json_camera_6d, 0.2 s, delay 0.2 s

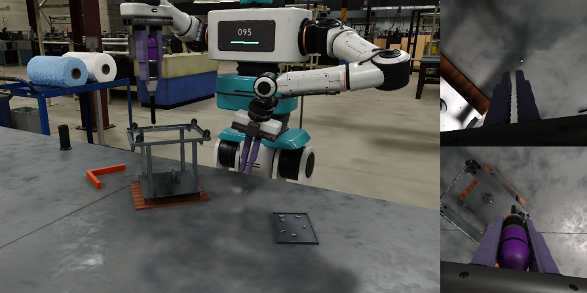R -174 -180 941, 0 96 29, -59 24 -77, 33. L 76 66 1102, -18 88 43, 91 32 -27, 9. Base. Camera 459, 0 -96 -29
{"right": {"position": [-0.174, -0.180, 0.941], "rotation": [0.807, 0.167, -0.567, -0.591, 0.235, -0.772], "gripper": 0.033}, "left": {"position": [0.076, 0.066, 1.102], "rotation": [0.377, -0.342, 0.861, 0.908, 0.319, -0.271], "gripper": 0.009}, "base": [0.000, 0.000, 0.000]}

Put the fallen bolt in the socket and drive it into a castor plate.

{"right": {"position": [-0.224, -0.161, 0.929], "rotation": [0.806, 0.170, -0.567, -0.592, 0.228, -0.773], "gripper": 0.023}, "left": {"position": [0.074, 0.099, 1.114], "rotation": [0.589, -0.187, 0.786, 0.807, 0.182, -0.561], "gripper": 0.009}, "base": [0.000, 0.000, 0.000]}
